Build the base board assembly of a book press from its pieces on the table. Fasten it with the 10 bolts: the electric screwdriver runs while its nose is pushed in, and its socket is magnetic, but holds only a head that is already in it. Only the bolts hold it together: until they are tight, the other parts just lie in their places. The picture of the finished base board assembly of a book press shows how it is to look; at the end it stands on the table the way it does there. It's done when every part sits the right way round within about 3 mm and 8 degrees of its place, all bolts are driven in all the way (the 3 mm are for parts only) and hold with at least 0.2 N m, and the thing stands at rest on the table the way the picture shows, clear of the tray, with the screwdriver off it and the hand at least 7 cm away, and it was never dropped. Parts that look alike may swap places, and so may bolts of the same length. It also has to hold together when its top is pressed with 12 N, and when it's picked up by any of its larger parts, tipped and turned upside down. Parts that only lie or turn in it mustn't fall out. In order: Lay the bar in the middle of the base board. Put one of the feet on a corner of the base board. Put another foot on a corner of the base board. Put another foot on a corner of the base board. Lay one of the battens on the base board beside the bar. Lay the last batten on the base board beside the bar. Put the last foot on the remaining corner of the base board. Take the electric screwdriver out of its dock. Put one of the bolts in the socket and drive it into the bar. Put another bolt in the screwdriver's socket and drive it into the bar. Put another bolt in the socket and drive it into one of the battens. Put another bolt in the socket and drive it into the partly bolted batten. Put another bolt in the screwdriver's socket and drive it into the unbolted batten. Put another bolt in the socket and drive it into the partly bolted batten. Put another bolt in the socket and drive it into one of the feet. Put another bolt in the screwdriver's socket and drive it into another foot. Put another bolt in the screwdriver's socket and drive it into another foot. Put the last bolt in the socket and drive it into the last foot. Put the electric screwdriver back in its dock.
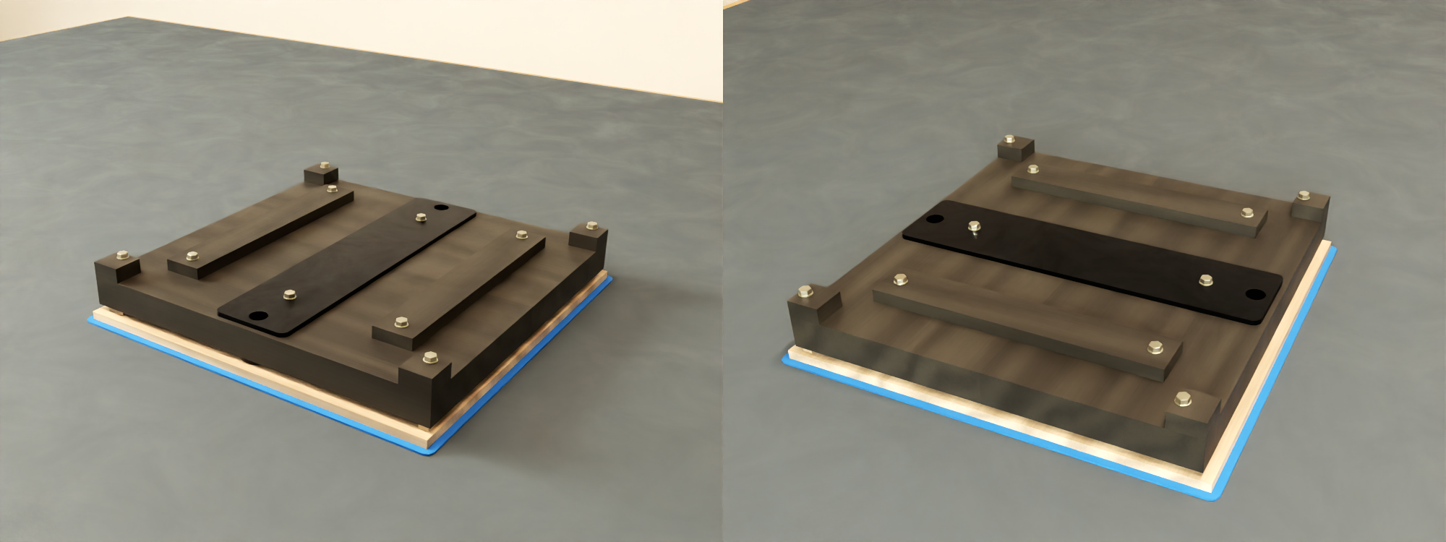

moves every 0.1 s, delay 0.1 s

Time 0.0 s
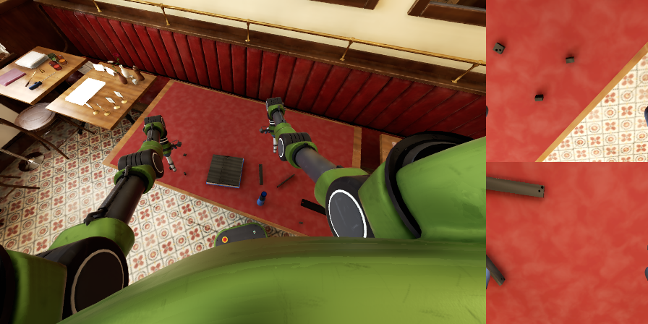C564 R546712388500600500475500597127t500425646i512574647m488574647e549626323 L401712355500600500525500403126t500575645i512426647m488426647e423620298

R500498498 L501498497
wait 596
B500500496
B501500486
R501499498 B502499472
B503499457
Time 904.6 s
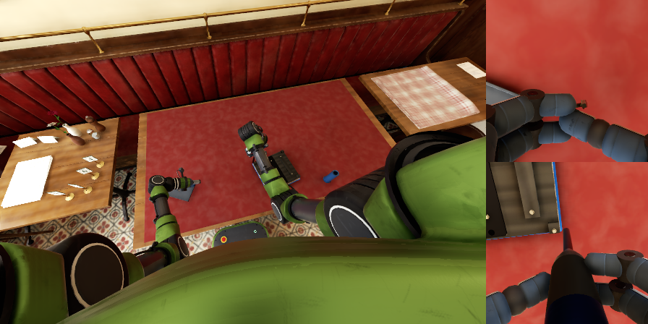C564 R519702360489599497410489458018t500483627i512521631m488515630e546654276 L434733325525591533596472506000t500503628i512497630m488497630e444656236

R461499450493527533500t500514492 L560494512521532492500i500503498
R460500448493528534500 L552495509517527493500
R460501447493528535500 L539496507513520495500
R459502447493528535500 L524497503508512496500
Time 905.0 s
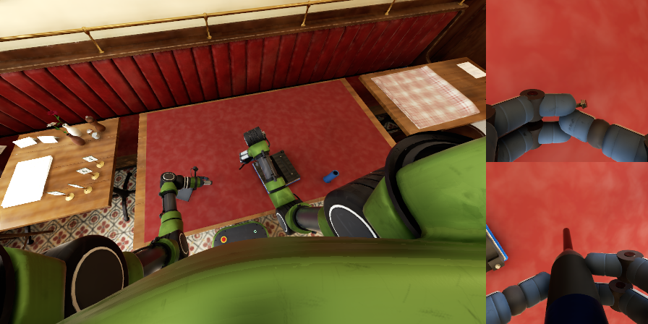C564 R507702346457590499411457485018t500483627i512521631m488515630e551656266 L453731329544580540589468467000t500503628i512497630m488497630e443656240

R462502450493527533500
R467501457494523528500 L504499500
R476500468495517521500 L501500500
R485500480497511513500
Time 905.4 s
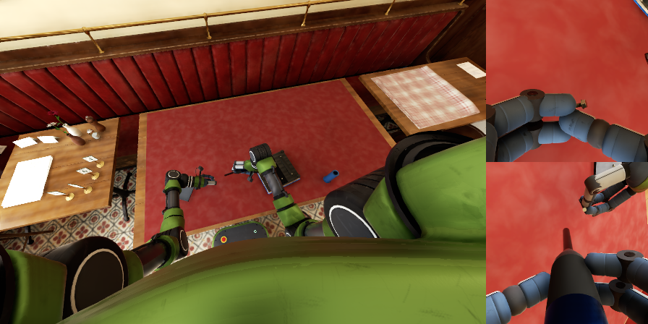C564 R495702331430571509430429512018t500483627i512521631m488515630e558656250 L459730330551576541584468456000t500503628i512497630m488497630e443655243

R493500490498505507500
hold
hold
hold
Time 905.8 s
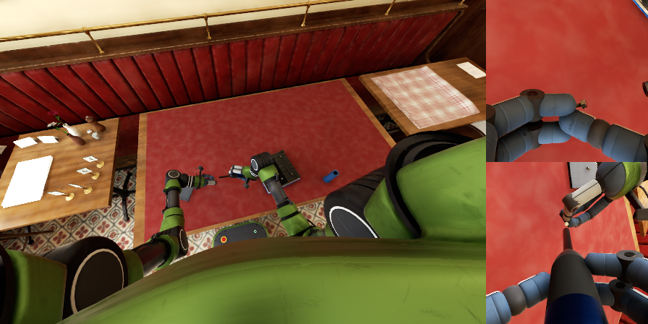C564 R491702326423563514440423521018t500483627i512521631m488515630e561656245 L459730331551576541584468456000t500503628i512497630m488497630e443655243

hold
hold
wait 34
R497502501502499500500 L501499500
R492506503504497499500 L501499502
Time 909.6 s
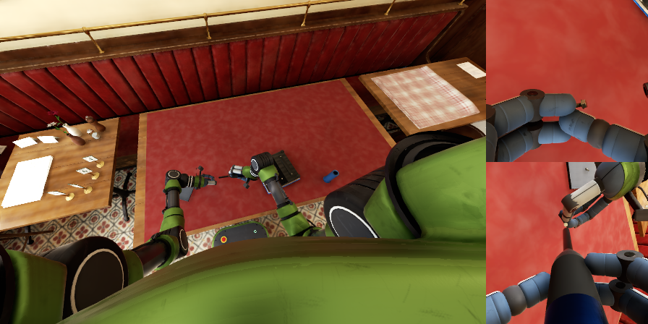C564 R491702326423562514440422520018t500483627i512521631m488515630e561656245 L459730330551576541584468456000t500503628i512497630m488497630e443655243

R488510505506495499500
R486511505507494499500
R489509504506495499500
R493505501
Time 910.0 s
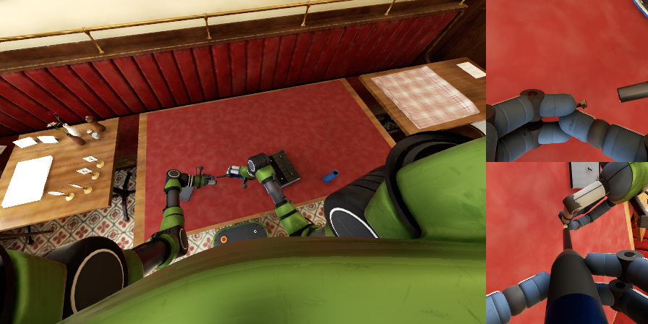C564 R487705328423562513439422513018t500483627i512521631m488515630e560656246 L459730331551576541584468456000t500503628i512497630m488497630e443655244

hold
hold
hold
hold
hold
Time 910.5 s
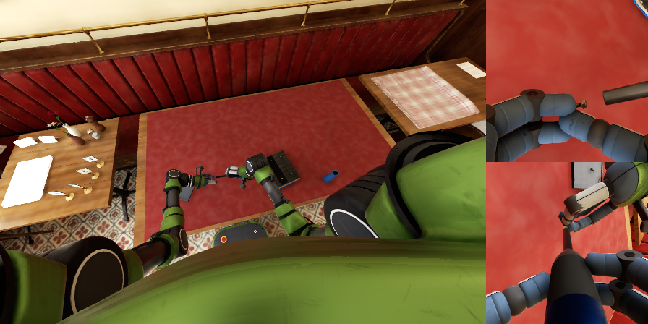C564 R486706328423562513438422510018t500483627i512521631m488515630e560656247 L459730331551576541584468456000t500503628i512497630m488497630e443655244

hold
hold
hold
hold
hold
hold
hold
hold
Rt500514493
hold
hold
Ri500485493
hold
Rt500513493
Rm500491494
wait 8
Ri500486493
hold
hold
hold
hold
hold
hold
hold
L501499499
L503497499
L504496499
L505495499
L505495499
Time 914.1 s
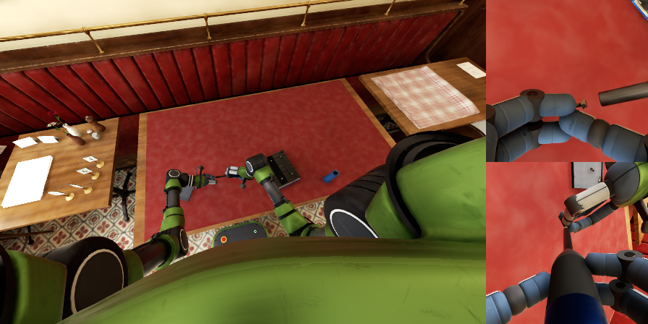C564 R486706328423562514438422510019t500483627i512521631m488516630e560656247 L460729331551576540584468456000t500503628i512497630m488497630e443655243

L504495499
L503496499
L503496499
L503497499
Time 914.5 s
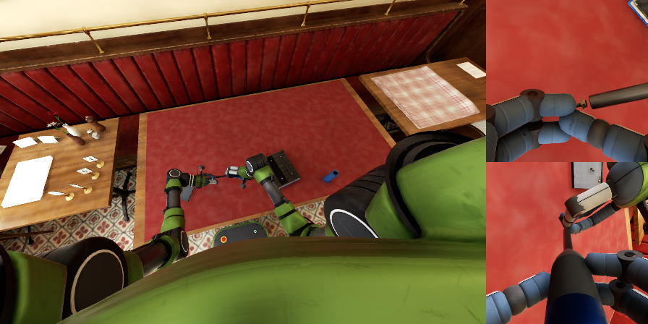C564 R486706328423562513438422510019t500483627i512521631m488516630e560656247 L461728331551576541584468456000t500503628i512497630m488497630e443655242

L503497499
L502497499
hold
hold
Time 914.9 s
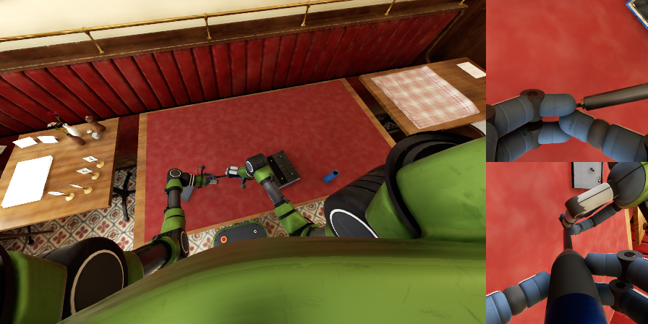C564 R486706328423562514438422510019t500483627i512521631m488516630e560656247 L461728331551576541584468456000t500503628i512497630m488497630e444655242

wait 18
Lt500498499i500502499m500502499
L501499499t500499499i500501499m500501499
Lt500500501
Li500500499
L499501499m500501500
L496503499t500501501i500500499
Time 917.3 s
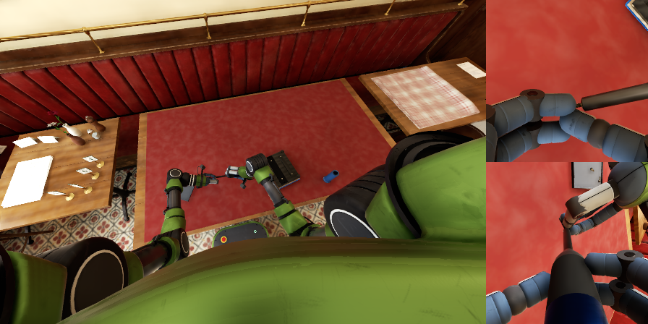C564 R486706328423562514438422510019t500483627i512521631m488516630e560656247 L462727331551576541584468456000t500503628i512497630m488497630e444655242

L493505500i500500499m500501500
L491507501500500501500
L490508502m500500499
L491508502i500501500
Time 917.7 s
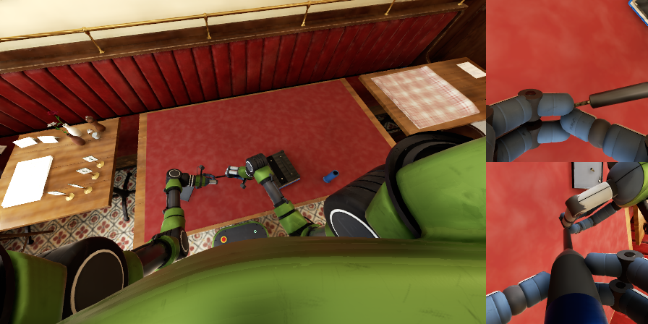C564 R486706328423562514438422510019t500483627i512521631m488516630e560656247 L460729331551576541584468456000t500504629i512496630m488496631e443655244

L493506501
Li500500501
hold
L500500499
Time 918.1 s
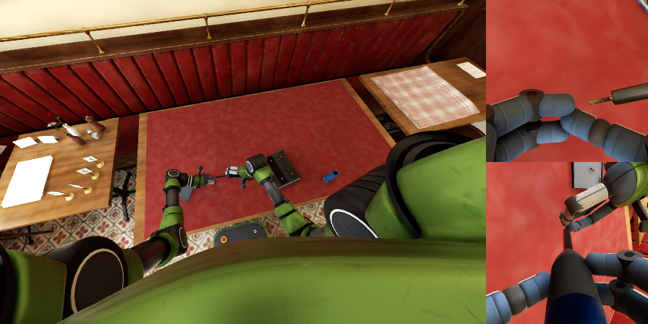C564 R486706328423562513438422510019t500483627i512521631m488516630e560656247 L457731332550576540584468456000t500504629i512497630m488496631e442655245

hold
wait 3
Ri500486494
hold
hold
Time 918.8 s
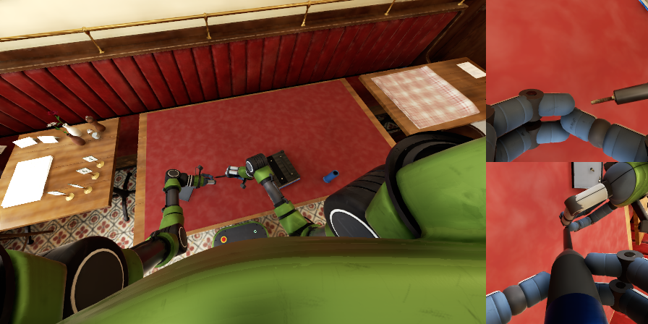C564 R486706328423562513438422510019t500483627i512521631m488516630e560656247 L457731332550576540584468456000t500504629i512497631m488496631e442655245

hold
hold
hold
hold
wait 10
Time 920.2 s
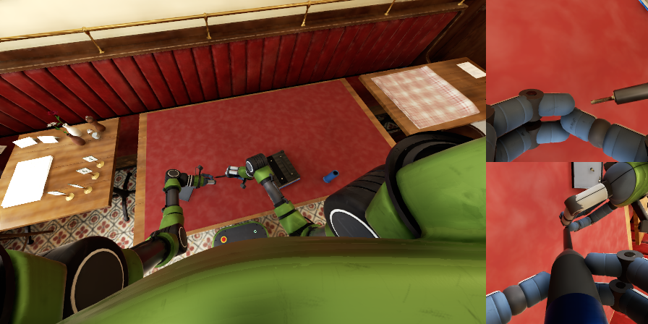C564 R486706328423562514438422510019t500483627i512521631m488516630e560656247 L457731332550576540584468456000t500504629i512497631m488496631e442655245

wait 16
Rm500490493
hold
hold
hold
hold
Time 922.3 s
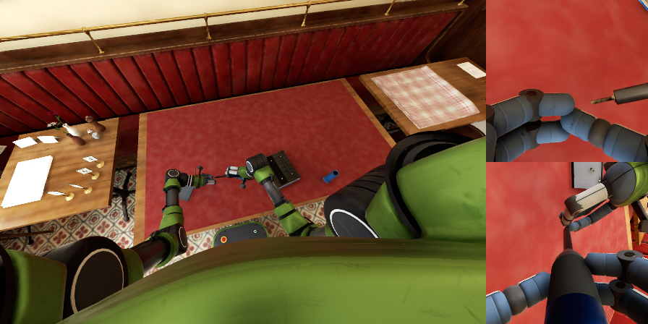C564 R486706328423562514438422510019t500483627i512521631m488516630e560656247 L457731332550576540584468456000t500504629i512497631m488496631e442655245

hold
hold
hold
hold
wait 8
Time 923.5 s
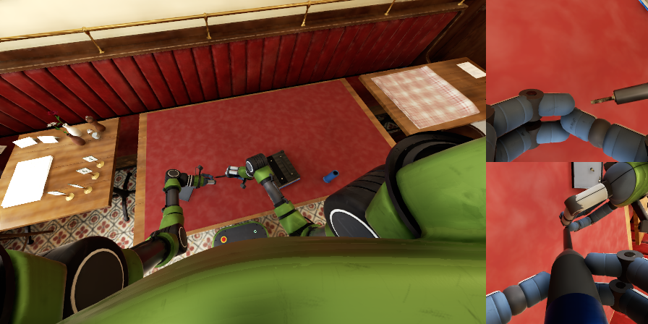C564 R486706328423562514438422510019t500483627i512521631m488516630e560656247 L457731332550576540584468456000t500504629i512497631m488496631e442655245

hold
hold
hold
hold
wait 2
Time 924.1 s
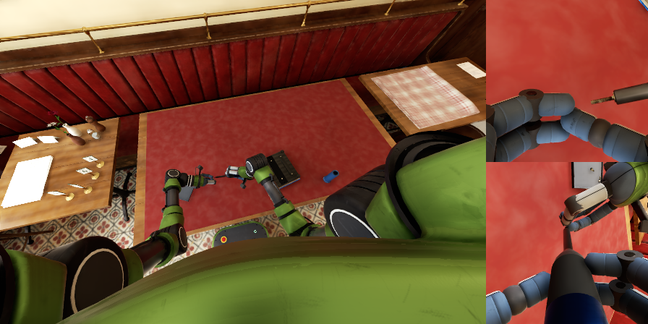C564 R486706328423562514438422510019t500483627i512521631m488516630e560656247 L457731332550576540584468456000t500504629i512497631m488496631e442655245

hold
hold
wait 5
R504498501 L496500498500503501500t500501500
R514496506500499497500 L485500496500510505500t500503500i500498500m500498500
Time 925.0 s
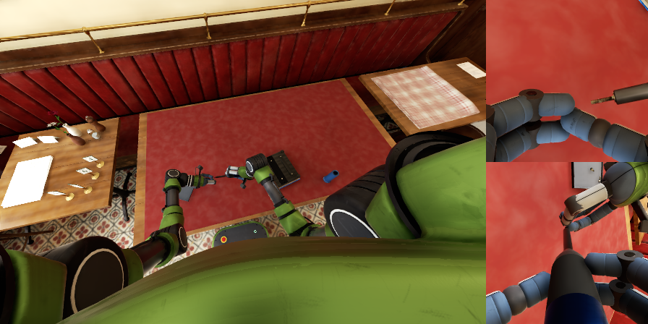C564 R486706328423562514438422510019t500483627i512521631m488516630e560656247 L457731332550576540584468456000t500504629i512497631m488496631e442655245

R526494514500497493500 L471501494501518511500t500505500i500495500m500496500
R538492524500495489500 L457502491503527517500t500506501i500494500m500495500
R547493531500494486500 L447503489505533521500
R552493536500493484500 L442504487507535525500
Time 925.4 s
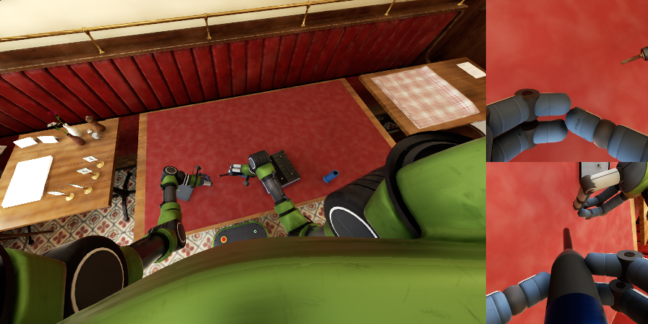C564 R492705332426566512434425508019t500483627i512521631m488516630e559656249 L451732330549580534579476443000t500509629i512493630m488493630e440654250

R554494537500493483500 L441503486508536527500
R555493538500493483500 L441503486508535529500
R555493537500493483500 L441503485506535530500
R555493537500493483500 L440503485501536530500
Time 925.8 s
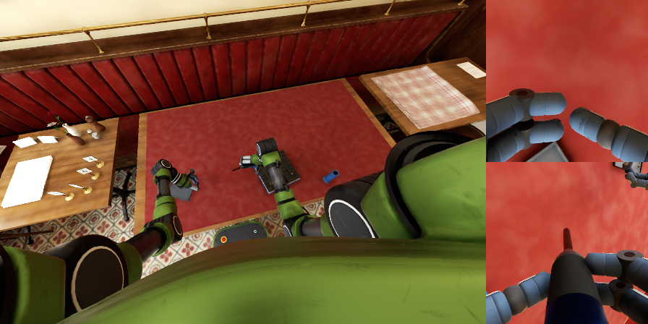C564 R508704343437578507422437503019t500483627i512521631m488516630e555656257 L433733326537589525556500417003t500511630i512491631m488491631e437652253

R554493537500492482500 L439504486496537529500
R554493537500492482500 L439504487491537528500
R554493537500492482500 L442503488489535524500
R554494538500493482500 L450502489489530519500
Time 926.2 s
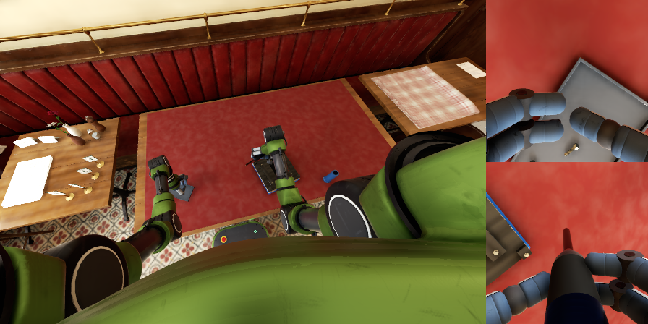C564 R526702356453588502412453495019t500483627i512521631m488516630e553655271 L411735320514598512514510401003t500511630i512490631m488491631e435651257

R554494538501493482500 L462501491491524514500
R554494538501493482500 L477500494
R554495538501493483500
R554495539500492483500
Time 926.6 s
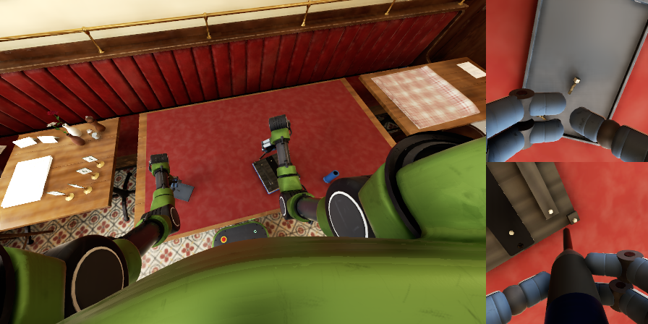C564 R541701367468595500406468489019t500483627i512521631m488516630e553653279 L400736317503600501490502401003t500511630i512490631m488491631e434650260

R554496539500492483500
R553497539500492483500
R549499535501493484500
R539504528501494486500
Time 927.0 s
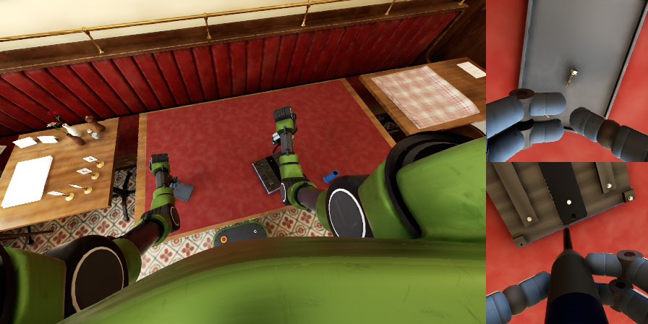C564 R557700379485599498403485481019t500483627i512521631m488516630e553650291 L399736317501600500488501401003t500511630i512490631m488491631e434650260

R527507518501496490500
R515506510
hold
R502500501501500498500
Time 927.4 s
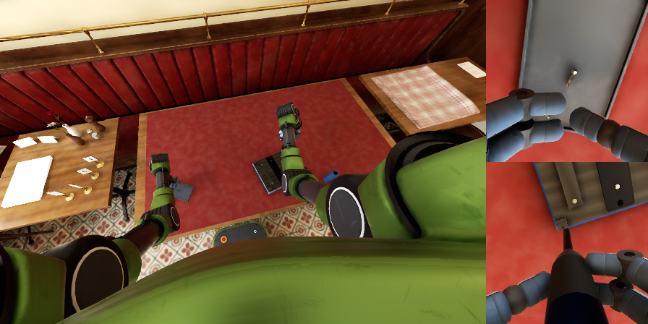C564 R568703387497600498403496476019t500483627i512521631m488516630e554647297 L399736317501600500488500401003t500511630i512490631m488491631e434650260

hold
hold
hold
hold
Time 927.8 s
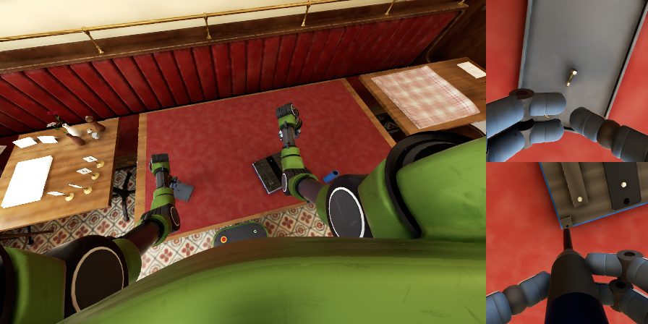C564 R568703387498600498403498476019t500483627i512521631m488516630e554647297 L399736317501600500488501401003t500511630i512490631m488491631e434650260

hold
hold
hold
hold
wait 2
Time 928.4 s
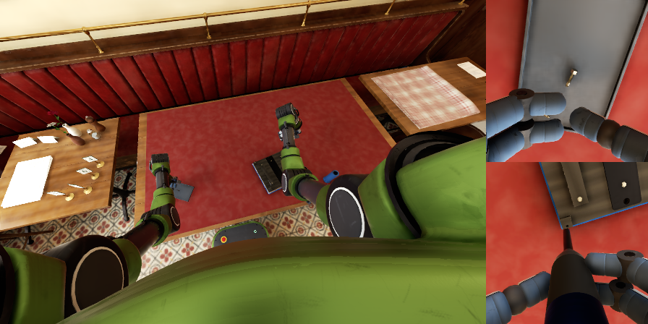C564 R568703387498600498403498476019t500483627i512521631m488516630e554647297 L399736317501600500488501401003t500511630i512490631m488491631e434650260

hold
hold
hold
hold
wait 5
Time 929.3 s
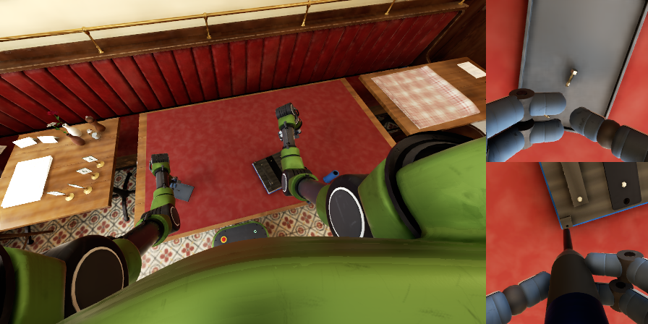C564 R568703387498600498403498476019t500483627i512521631m488516630e554647297 L399736317501600500488501401003t500511630i512490631m488491631e434650260

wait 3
Rt500513492i500485493m500491495
R499499497
R498500496
R498501496
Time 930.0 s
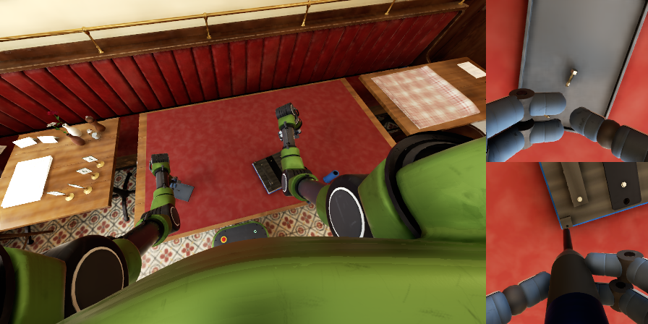C564 R568703387498600498403498476019t500483627i512521631m488516630e554647297 L399736317501600500488500401003t500511630i512490631m488491631e434650260

R499502497
R500502498
R500503498
R500503499
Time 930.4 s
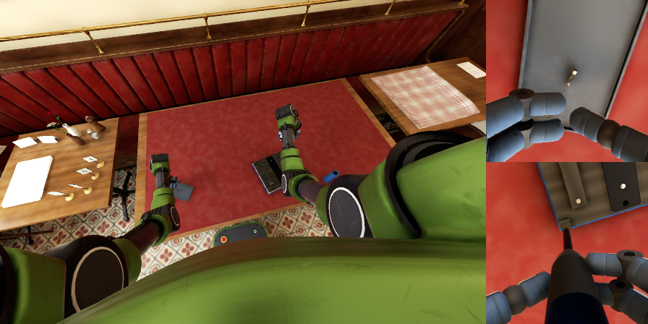C564 R568704386498600498403498476019t500483627i512521631m488516630e554647296 L399736317501600500488501401003t500511630i512490631m488491631e434650260

R500503499
hold
hold
hold
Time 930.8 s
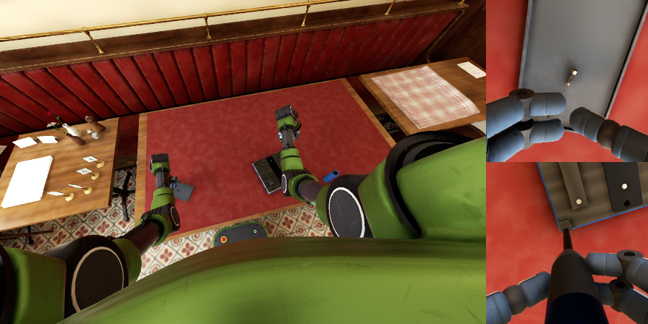C564 R568705386498600498403498476019t500483627i512521631m488516630e554647296 L399736317501600500488501401003t500511630i512490631m488491631e434650260

hold
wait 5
R500500499
R500502498
R500503499
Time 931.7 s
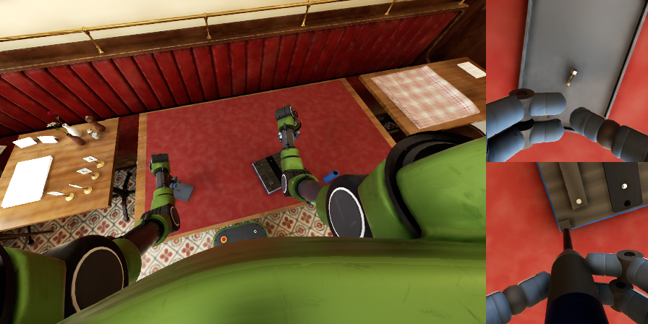C564 R568705386498600498403498476019t500483627i512521631m488516630e554647296 L399736317501600500488501401003t500511630i512490631m488491631e434650260

R500503499
R500503499
R500502499
hold
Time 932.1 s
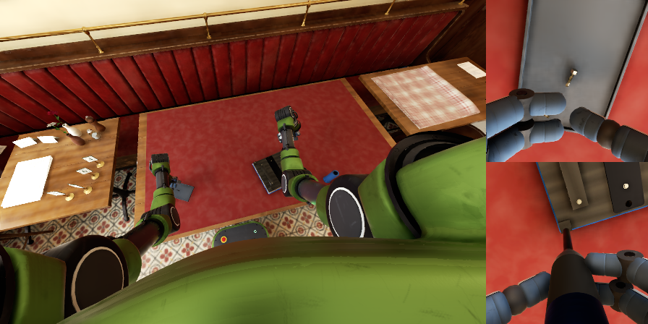C564 R568707386498600498403498476019t500483627i512521631m488516630e554647296 L399736317501600500488501401003t500511630i512490631m488491631e434650260

hold
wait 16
Rt500512493i500486493m500492495
R500503499t500510495i500488495m500494497
R500506499t500508496i500489495m500495497
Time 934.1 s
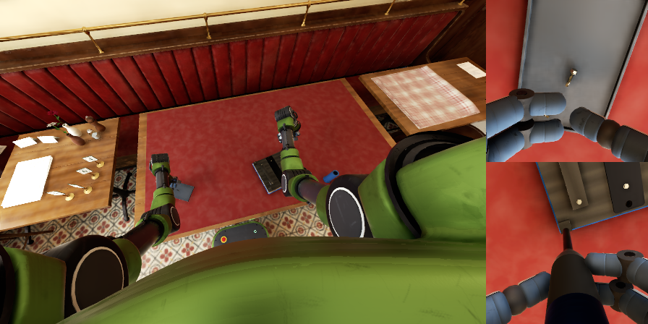C564 R568707387498600498403498476019t500483627i512521631m488516630e554647297 L399736317501600500488501401003t500511630i512490631m488491631e434650261

R500508499t500507497i500490496m500496498
R500509499i500491496m500497498
R500509499t500506497
R500509499t500506498
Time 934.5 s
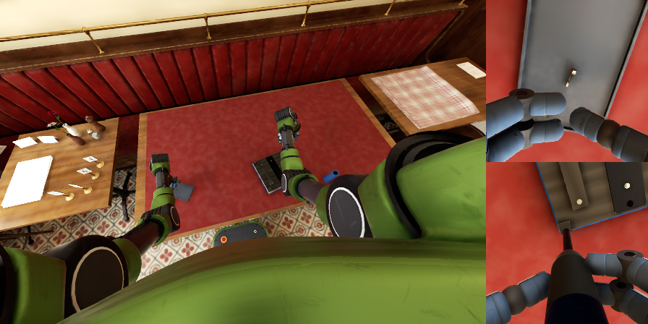C564 R568708387498600498403498476019t500483627i512521631m488516630e554647297 L399736318501600501488501401003t500511630i512490631m488491631e434650261

R500510498t500507497
R501510498t500508496i500490496m500496498
R501511498t500509496m500495498
Ri500489496
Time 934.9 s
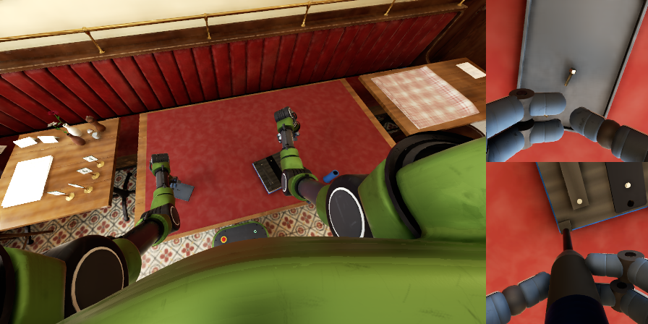C564 R568708388499600499403498476019t500483627i512521630m488516629e554647298 L399736318501600501488501401003t500511630i512490631m488491631e434650262

Rt500509496m500494498
R500511498
hold
R501512498
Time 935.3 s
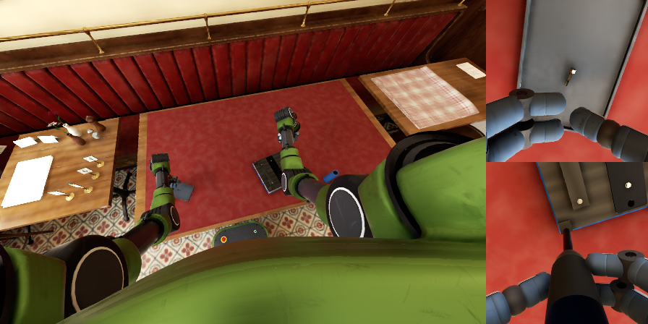C564 R568708388499600498403498476019t500483626i512521630m488516629e555647299 L399736318501600501488501401003t500511630i512490631m488491631e434649262

hold
Rt500511495i500487495m500493497
Rt500517490i500482492m500488494
Rt500517489
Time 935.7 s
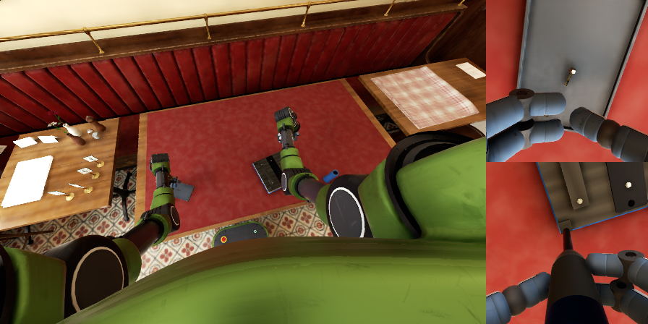C564 R568709388499600498403498476019t500483626i512521630m488516629e555646299 L399736318501600501488501401003t500511630i512490631m488491631e434649262

hold
hold
hold
hold
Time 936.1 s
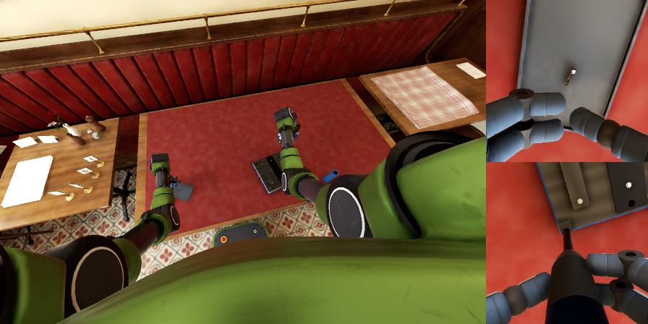C564 R568709388499600498403498476018t500483626i512521630m488516629e555646299 L399736318501600501488501401003t500511630i512490631m488491631e434649262

hold
R500510497
hold
R500511497
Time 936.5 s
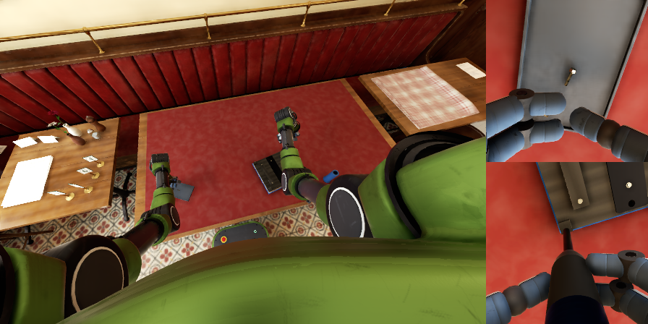C564 R568709388499600498403498476018t500483626i512521630m488516629e555646299 L399736318501600501488501401003t500511630i512490631m488491631e434649262

hold
R500512498
hold
hold
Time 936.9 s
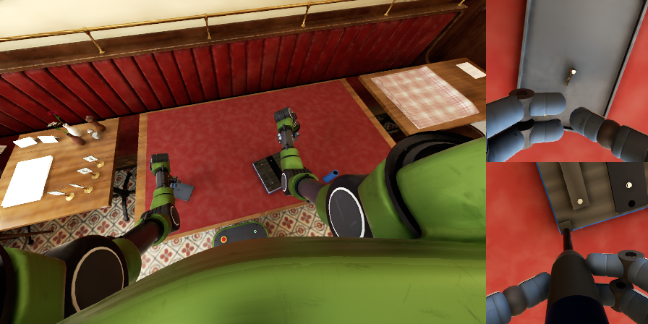C564 R568709388499600499403498476018t500483626i512521630m488515629e554646299 L399736318501600501488501401003t500511630i512490631m488491631e434649262

Rt500516490
hold
hold
hold
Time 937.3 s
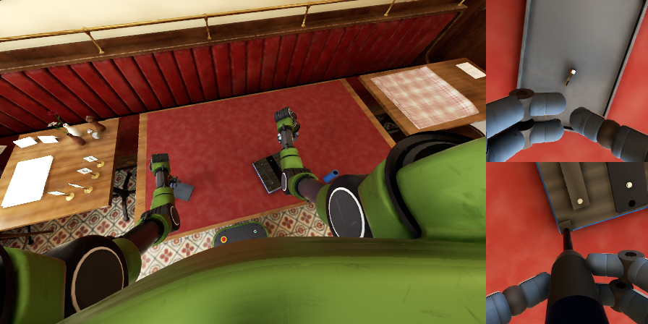C564 R568709388499600498403498476018t500483626i512521630m488515629e554646299 L399736318501600501488501401003t500511630i512490631m488491631e434649262

hold
hold
hold
R501511497
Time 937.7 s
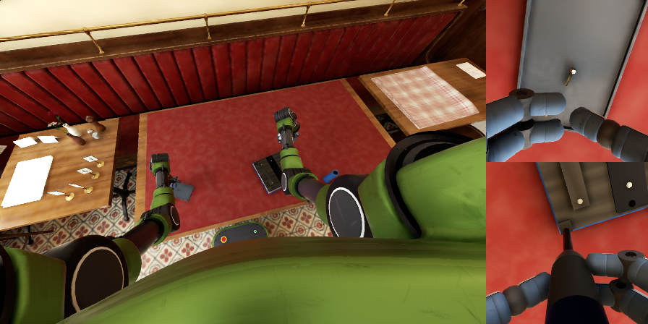C564 R568709388499600498403498476018t500483626i512521630m488515629e554646299 L399736318501600501488501401003t500511630i512490631m488491631e434649262

R501512497
hold
hold
L501500500
